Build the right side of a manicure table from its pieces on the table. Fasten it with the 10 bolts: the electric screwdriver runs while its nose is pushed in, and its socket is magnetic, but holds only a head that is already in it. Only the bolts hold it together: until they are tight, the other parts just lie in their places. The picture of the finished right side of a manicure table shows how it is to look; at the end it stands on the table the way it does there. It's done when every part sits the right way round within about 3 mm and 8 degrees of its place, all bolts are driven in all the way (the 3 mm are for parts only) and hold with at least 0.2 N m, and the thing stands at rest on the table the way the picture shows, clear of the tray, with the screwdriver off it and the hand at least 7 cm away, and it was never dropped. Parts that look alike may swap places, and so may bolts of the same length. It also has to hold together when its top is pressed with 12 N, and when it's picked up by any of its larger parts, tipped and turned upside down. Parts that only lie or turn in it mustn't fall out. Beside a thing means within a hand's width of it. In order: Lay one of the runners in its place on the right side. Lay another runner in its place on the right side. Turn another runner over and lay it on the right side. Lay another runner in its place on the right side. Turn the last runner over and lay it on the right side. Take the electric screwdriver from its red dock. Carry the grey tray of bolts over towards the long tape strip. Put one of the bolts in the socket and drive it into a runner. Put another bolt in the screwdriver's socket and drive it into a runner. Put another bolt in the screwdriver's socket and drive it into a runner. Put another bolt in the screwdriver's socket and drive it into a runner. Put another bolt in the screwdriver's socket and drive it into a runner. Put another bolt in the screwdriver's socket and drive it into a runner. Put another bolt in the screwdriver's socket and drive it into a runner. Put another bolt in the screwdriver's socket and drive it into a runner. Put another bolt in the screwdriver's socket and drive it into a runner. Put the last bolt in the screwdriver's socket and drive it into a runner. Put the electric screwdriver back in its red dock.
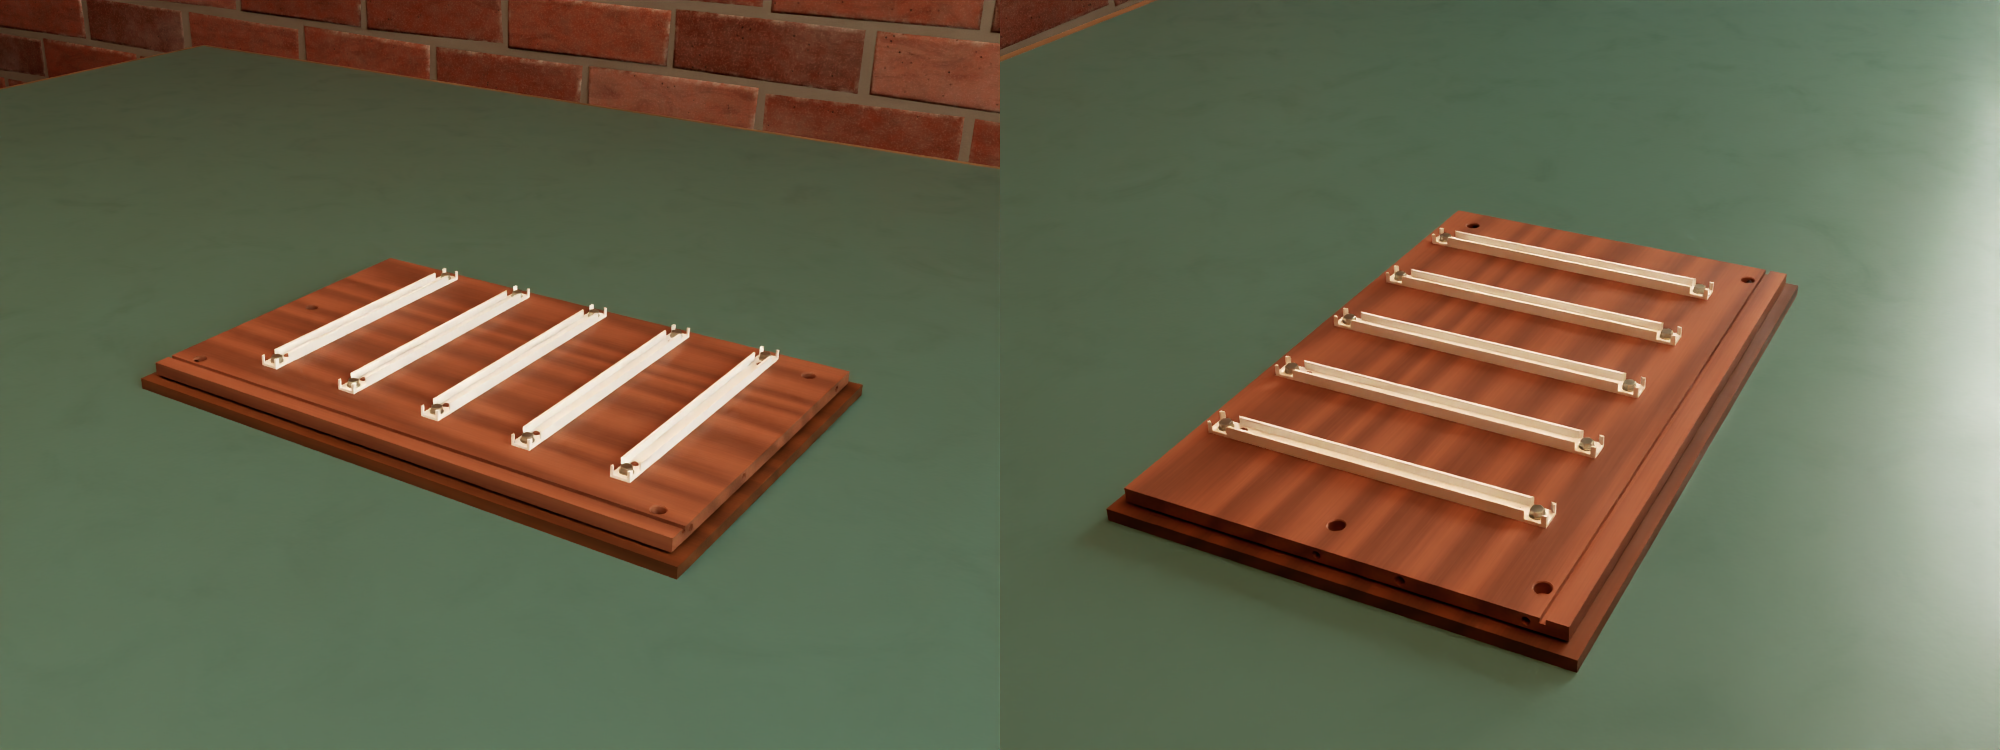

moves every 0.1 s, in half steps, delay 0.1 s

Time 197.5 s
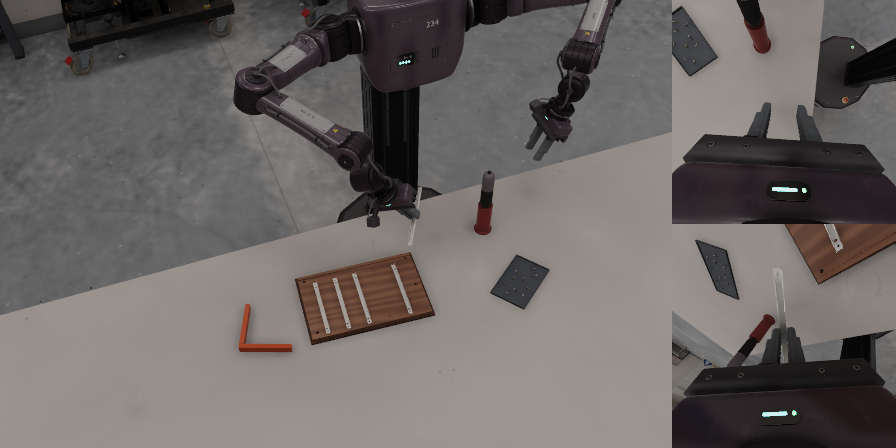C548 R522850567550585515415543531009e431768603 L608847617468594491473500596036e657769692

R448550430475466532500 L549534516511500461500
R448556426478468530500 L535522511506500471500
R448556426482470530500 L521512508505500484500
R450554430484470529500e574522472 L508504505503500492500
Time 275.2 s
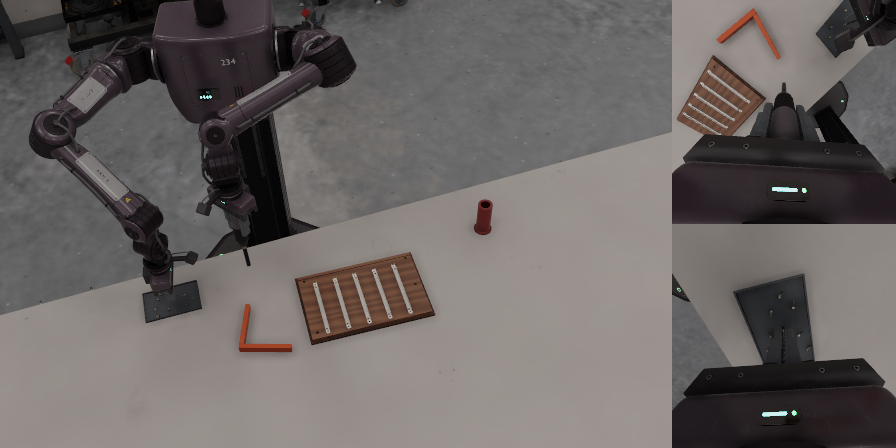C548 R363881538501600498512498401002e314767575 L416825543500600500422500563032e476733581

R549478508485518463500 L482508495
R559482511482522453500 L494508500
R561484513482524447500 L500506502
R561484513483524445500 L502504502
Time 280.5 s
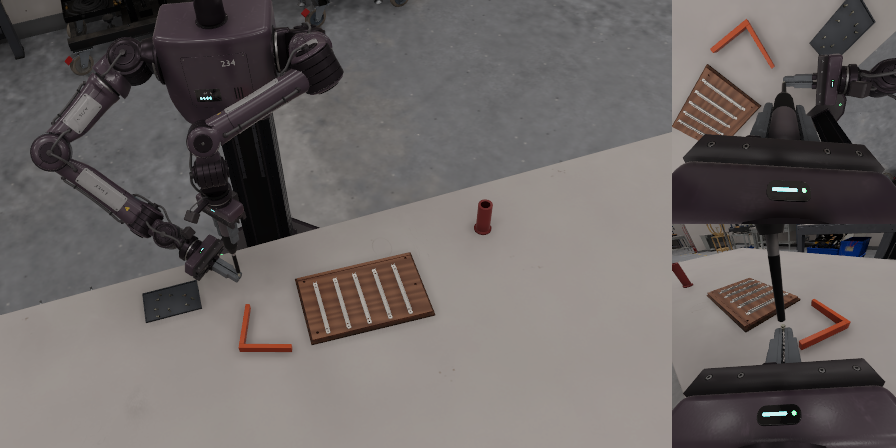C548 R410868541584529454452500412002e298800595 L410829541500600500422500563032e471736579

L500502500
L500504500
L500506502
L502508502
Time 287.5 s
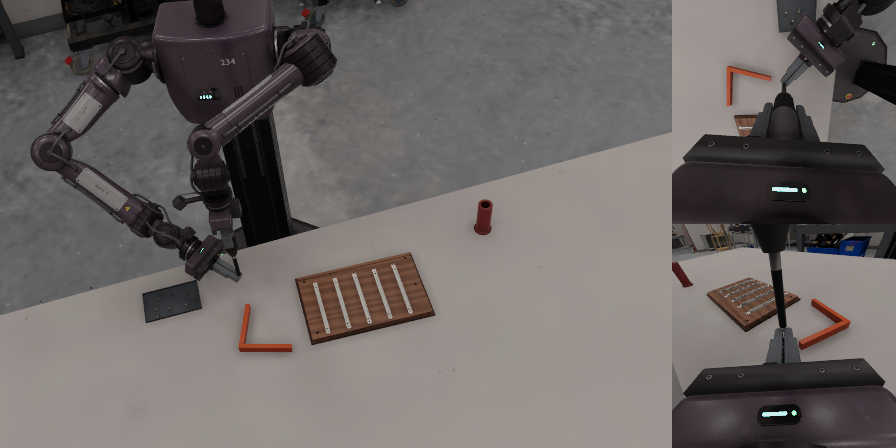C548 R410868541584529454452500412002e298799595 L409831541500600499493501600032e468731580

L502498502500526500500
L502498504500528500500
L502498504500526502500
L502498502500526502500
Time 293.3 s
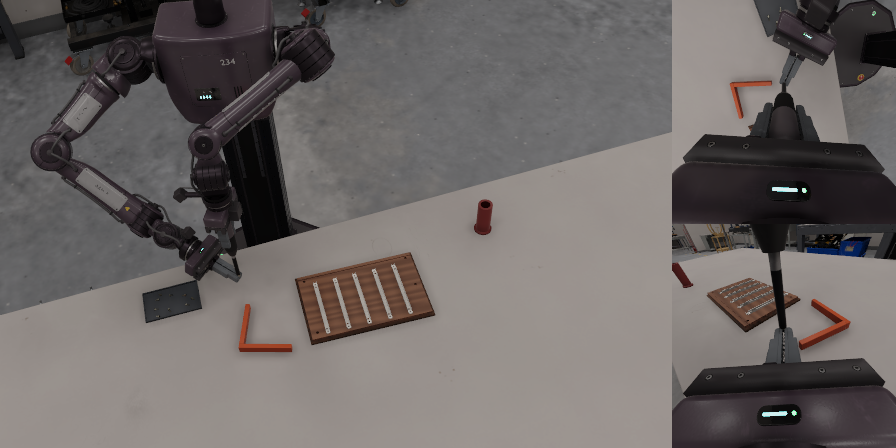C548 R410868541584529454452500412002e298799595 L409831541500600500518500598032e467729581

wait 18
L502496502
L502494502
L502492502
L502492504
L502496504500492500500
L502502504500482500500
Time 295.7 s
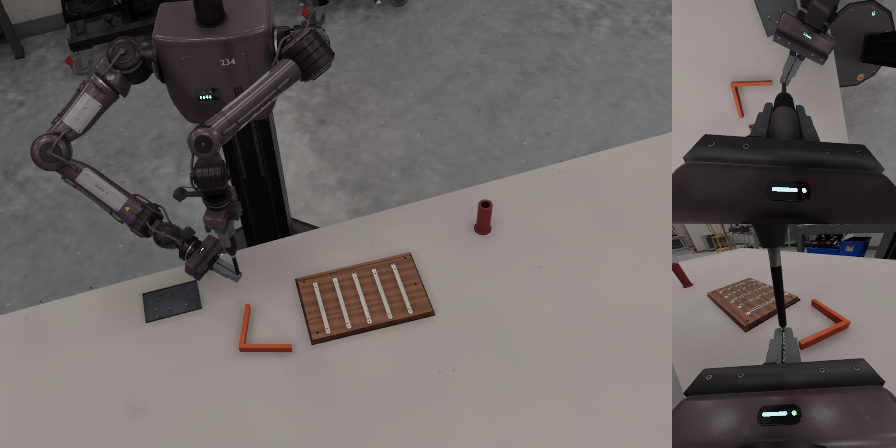C548 R410868541584529454452500412002e298799595 L409830541500600500518500598032e467728582

L502500502500470500500e498508494
L502494502500456500500
L502492504500442500500
L502492504500432500500
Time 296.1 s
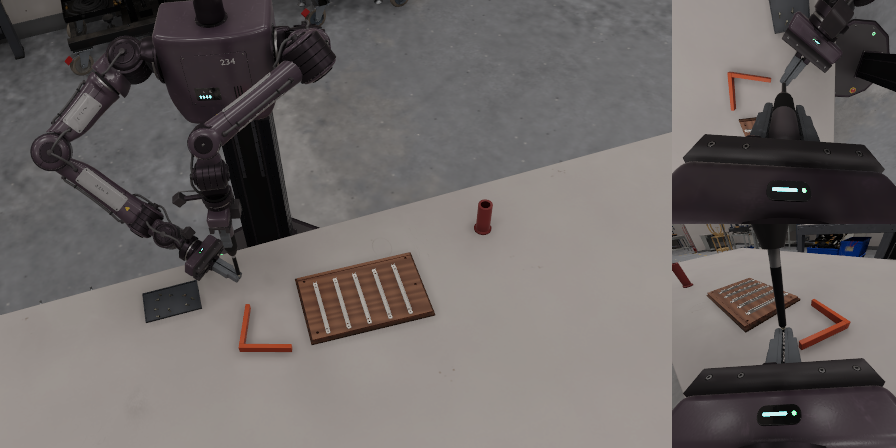C548 R410868541584529454452500412002e298799595 L409830541500600500495500600032e468730581

L500492502500430500500e503514492
L500492502500432500500
L502492502500438500500
L502494502500448500500
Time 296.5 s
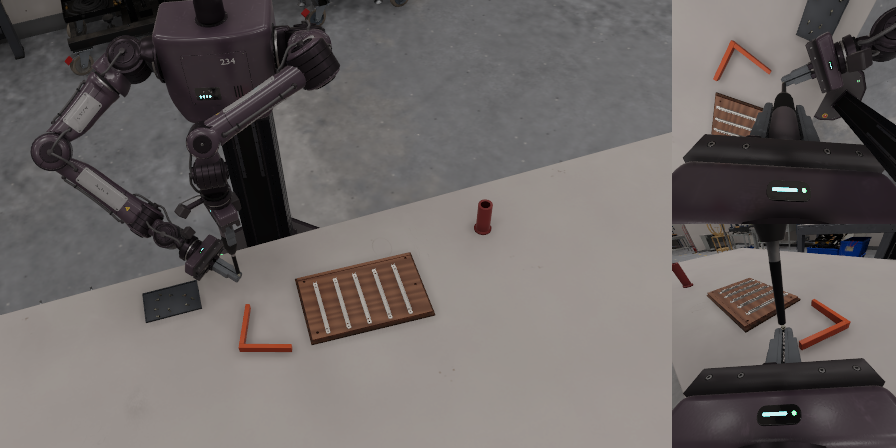C548 R410868541584529454452500412002e299799595 L409829541500600500445500583032e469733579

L502494502500464500500
L500496504500478500500
L502496504500490500500
L502496502
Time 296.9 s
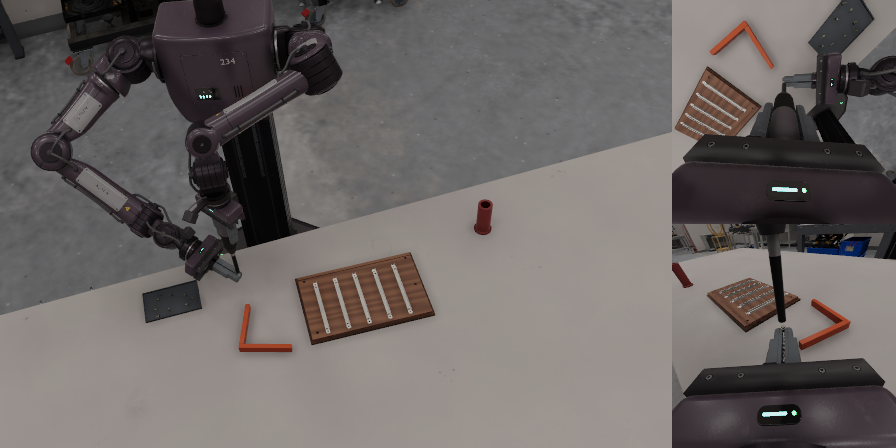C548 R410868541584529454452500412002e299799595 L409829541500600500423500563032e470736578

hold
hold
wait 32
L502500502
L502502502e494500500
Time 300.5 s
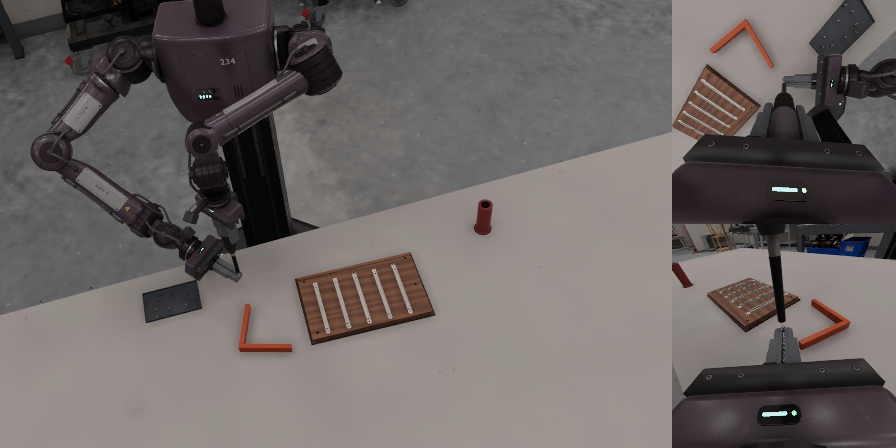C548 R410868541584529454452500412002e299799595 L409829541500600500422500563032e470736578

L502504502
L502504502
L502506502
L502506502
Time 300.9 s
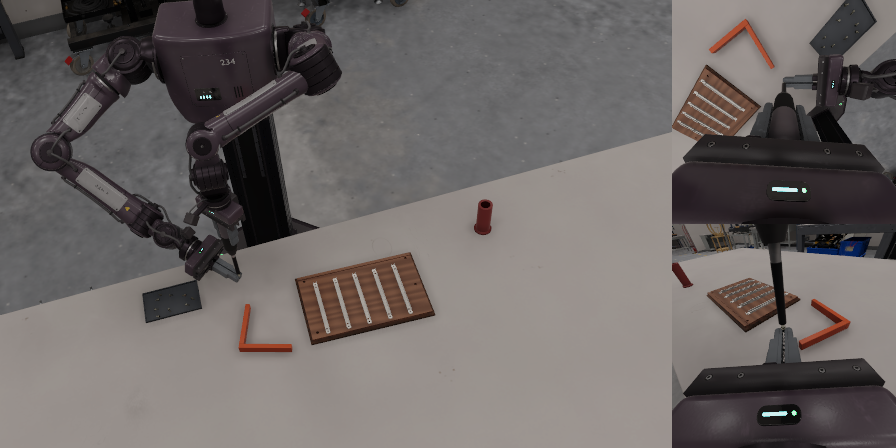C548 R410868541584529454452500412002e298799595 L409830541500600500422500563032e470736578

hold
L502498504
hold
hold
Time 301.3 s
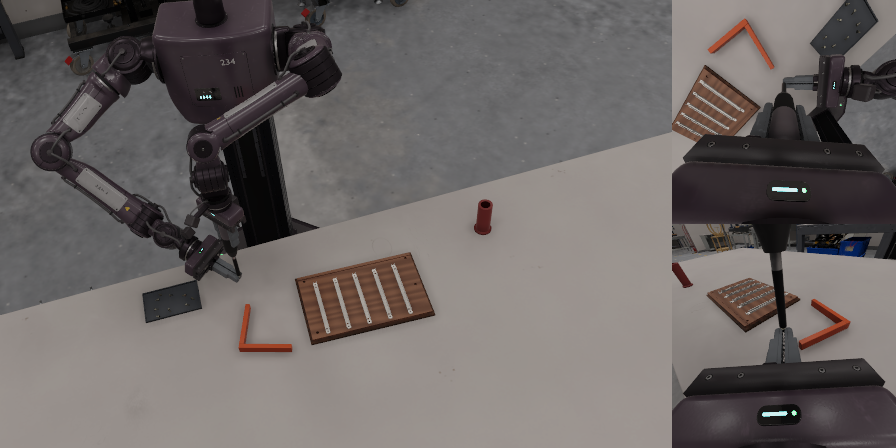C548 R410868541584529454452500412002e298799595 L410831541500600500422500563032e470737578

L502496502500498500500
hold
hold
hold
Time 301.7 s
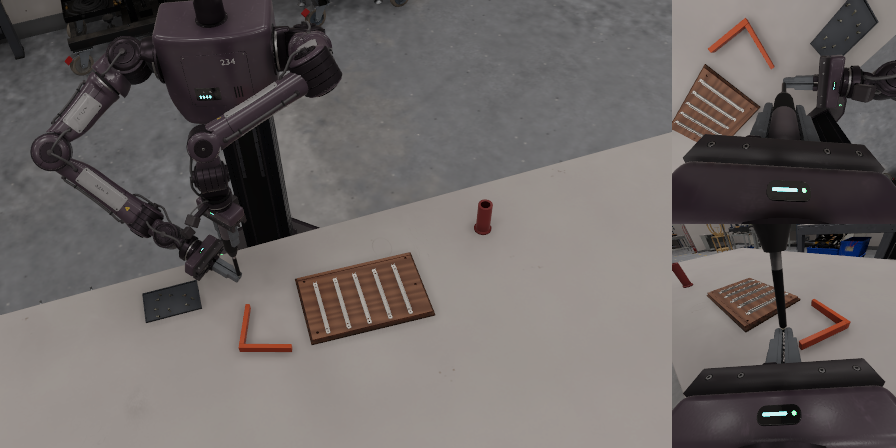C548 R410868541584529454452500412002e298799595 L410831541500600500422500562032e470737578

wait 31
L500498504
L500496504
L500496504
hold
hold
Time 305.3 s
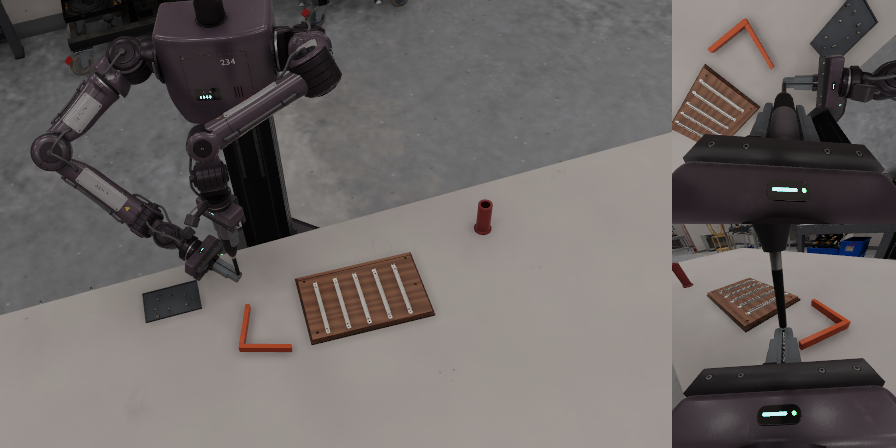C548 R410868541584529454452500412002e298799595 L409831541500600500422500562032e470737578

L504498502
L506498502
L506498502
L502498502
L500500504500502500500
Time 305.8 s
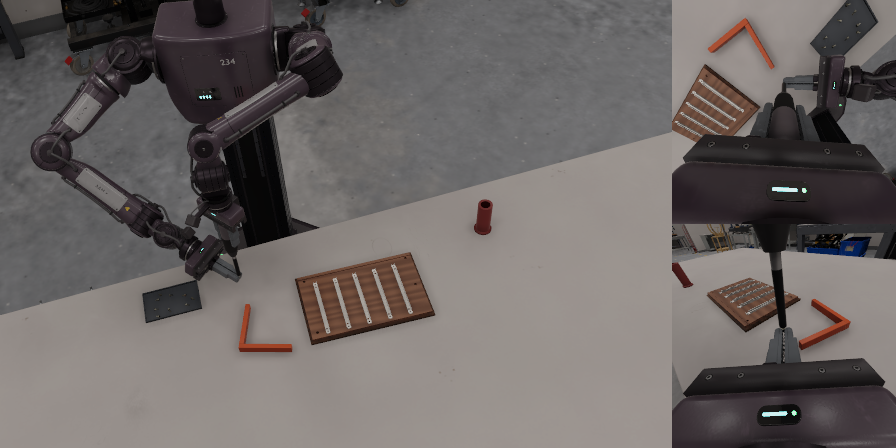C548 R410868541584529454452500412002e299799595 L410831541500600500422500562032e471737578

L500500504500512500500
L500500504500522500500
L500500504500526500500
L500498504500526500500
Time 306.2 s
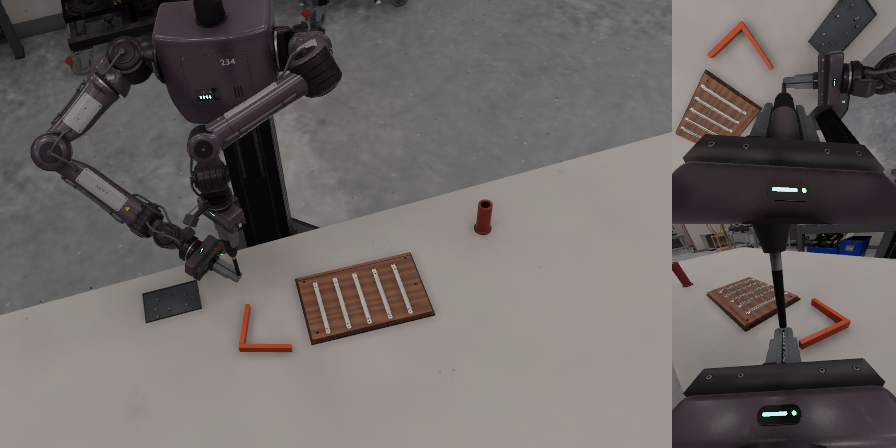C548 R410869541584529454452500412002e298799595 L409832541500600500427500569032e470736578

L502498504500526500500e492492503
L502500504500526500500
L502500504500526500500
L502498504500528500500
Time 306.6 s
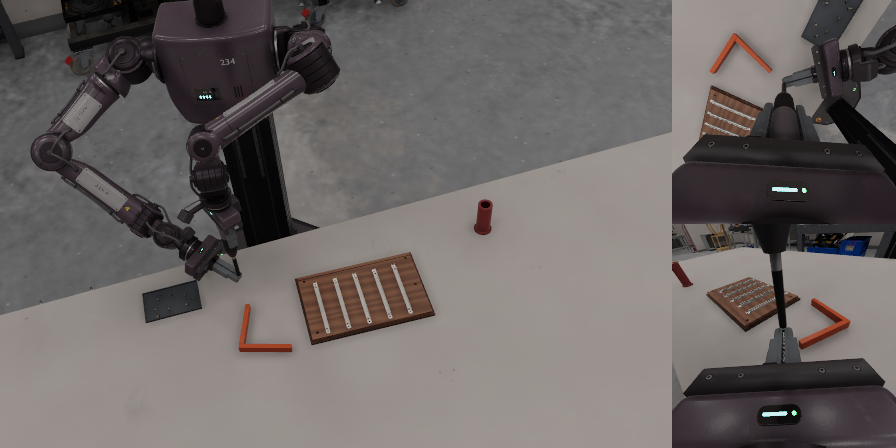C548 R410869541584529454452500412002e299799595 L409832541501600500443500582032e469735578

L502498502500528502500
L502500502500526500500
L500498504500526500500
L502498504500526500500e492492503
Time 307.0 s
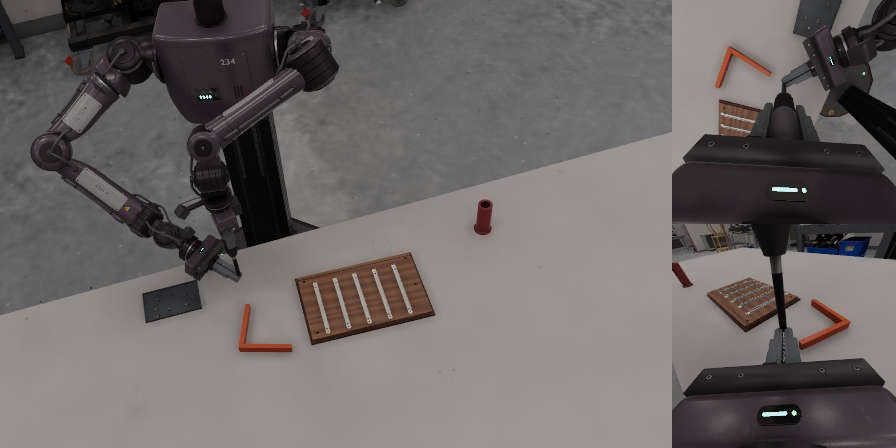C548 R410868541584529454452500412002e298799595 L409832541501600500462501592032e468733579

L502498504500526500500
L502496502500526500500
L502496502500528500500
R500498502 L500498502500526500500
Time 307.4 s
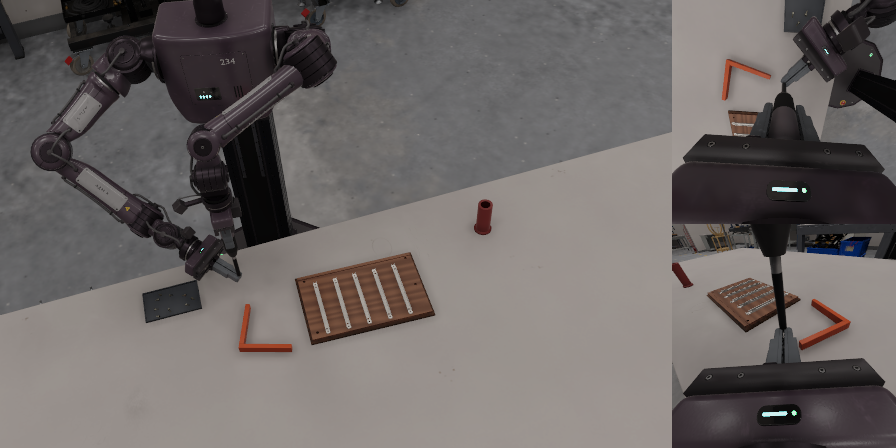C548 R410868541584529454452500412002e299799595 L409832541501600499481501598032e468732580

L500496502500526500500
L502496504500526502500
L502496504500526502500e492492505
L502496504500528500500
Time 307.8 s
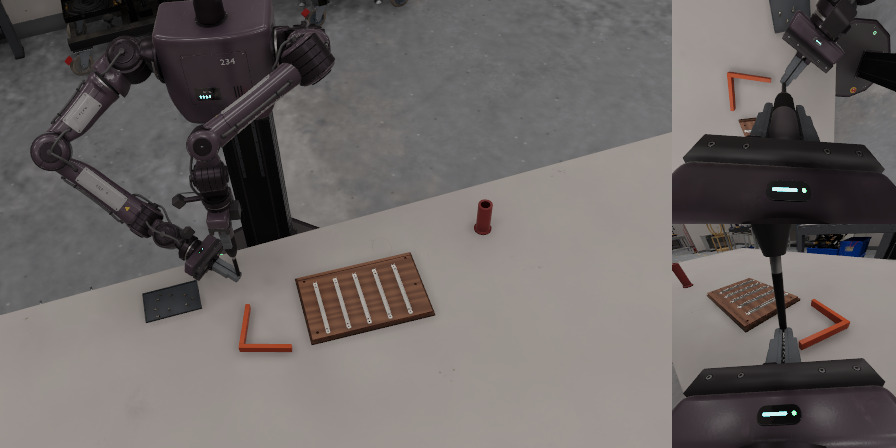C548 R409868541584529454452500412002e298799595 L409832541500600499502501600032e467730580

L502496502500528500500
L502498502500524500500
L502498502500504500500
L502498502500482500500
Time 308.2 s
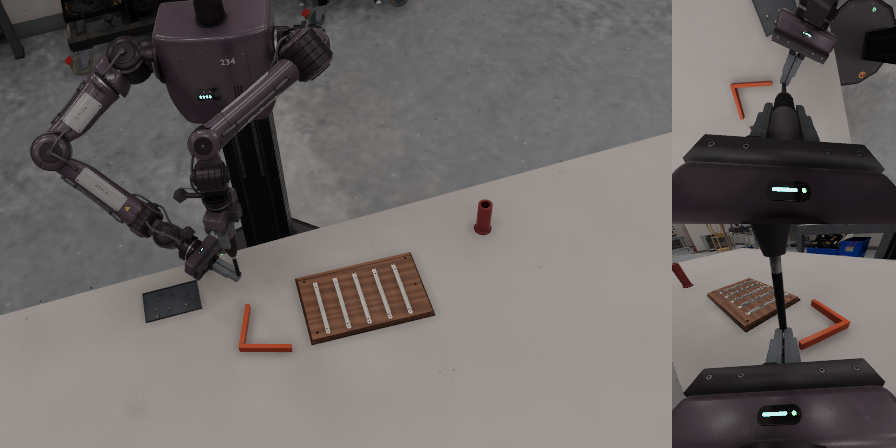C548 R409868541584529454452500412002e298799595 L409832541500600500523500597032e466728581

L502498502500486500500
L502498504500502500500
L502498504500508500500
hold
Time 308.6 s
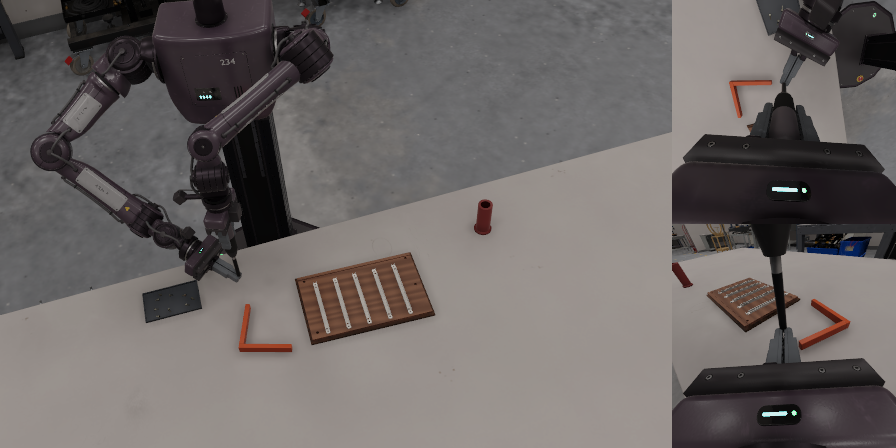C548 R410868541584529454452500412002e298799595 L409832541500600500517500599032e466729581

hold
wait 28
R502498502500500500514
R502498502500500500513
hold
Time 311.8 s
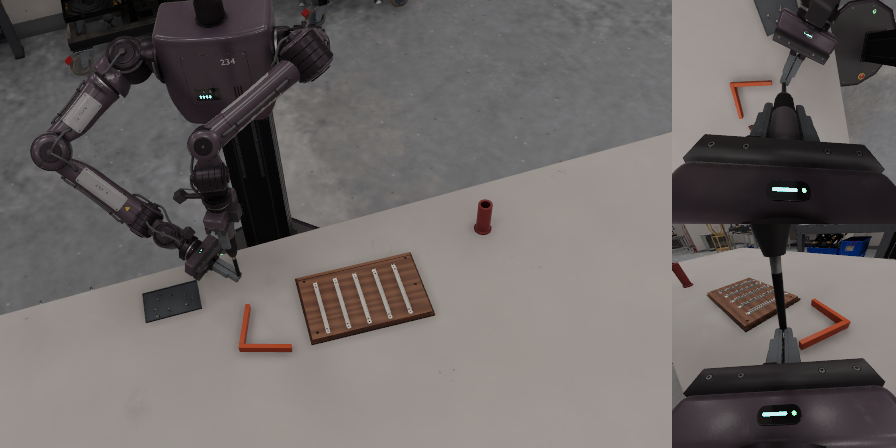C548 R410868541584529454452500412002e298799595 L409832541500600500519500598032e466729581

hold
hold
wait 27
R496498504
R491496509 L502494502
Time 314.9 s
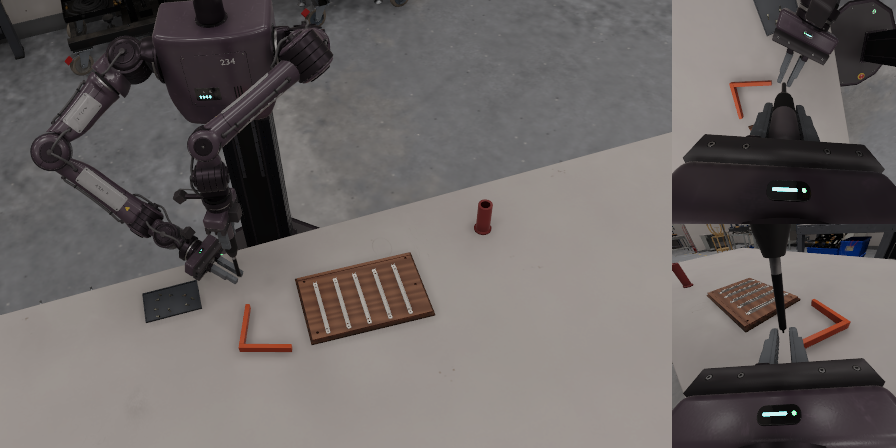C548 R410868541584529454452500412015e298799595 L409832541500600500519500598032e466729581

R483494513 L502490504
R475492518 L502488504500498500500
R467492519500500504500 L512490505500494500500
R463492517501498512494 L525494506500488500500
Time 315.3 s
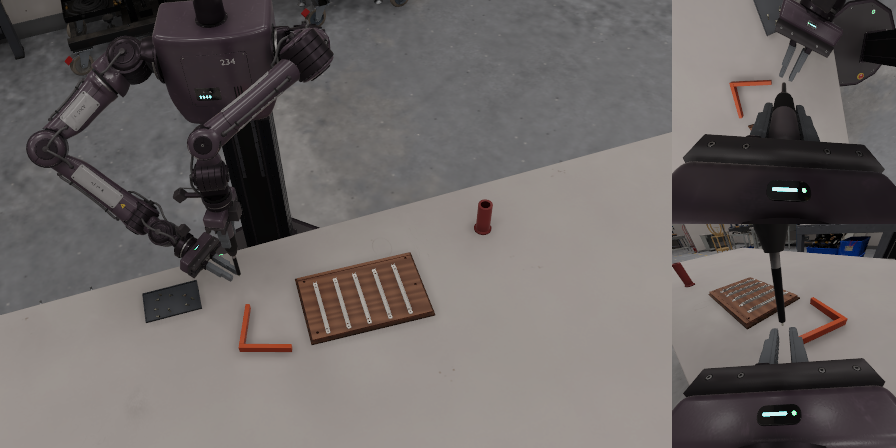C548 R406867543584529454452500412015e295797597 L410831541500600500518500598032e466729581

R461498511504496522500 L547498510498476500500
R460506505507496534500 L567504515500466500500e557500509
R462512501510494543500 L586508519500458502500
R460516497512490551500 L596510520500450500500
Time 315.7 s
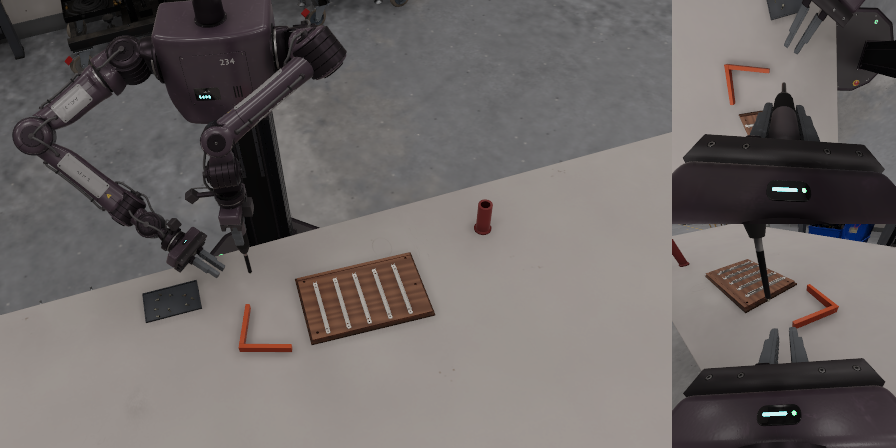C548 R396867545579543457454495411015e289789601 L419831543500600500501500600032e475728583

R455516496515488555500 L602510520500448500500
R452516496515488555500e519450460 L600512518502448500500e586530525
R452516496517488555500 L600512518502448500500
R449514494519486555500 L600512518500450500500
